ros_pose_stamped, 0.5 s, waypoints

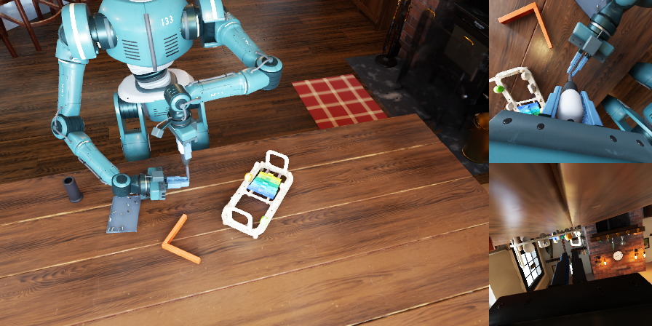R 420 32 65, 0 98 -19, -100 -1 0, 7. L 421 43 211, 0 1 -100, -95 -31 0, 34. Base. Camera 1309 -23 1074, -66 20 -72, 26 96 2
right_pose: {position: {x: 0.4199, y: 0.0320, z: 0.0652}, orientation: {x: -0.548, y: 0.544, z: 0.450, w: 0.449}}
right_gripper: {position: 0.0074}
left_pose: {position: {x: 0.4205, y: 0.0432, z: 0.2106}, orientation: {x: -0.810, y: 0.586, z: 0.003, w: 0.004}}
left_gripper: {position: 0.0344}
base: {forward: 0.0000, left: 0.0000, turn_left: 0.000}

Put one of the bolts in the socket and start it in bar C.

right_pose: {position: {x: 0.4198, y: 0.0240, z: 0.0644}, orientation: {x: -0.548, y: 0.544, z: 0.450, w: 0.449}}
right_gripper: {position: 0.0087}
left_pose: {position: {x: 0.4203, y: 0.0427, z: 0.2167}, orientation: {x: -0.810, y: 0.586, z: 0.002, w: 0.004}}
left_gripper: {position: 0.0000}
base: {forward: -0.0001, left: -0.0002, turn_left: 0.000}
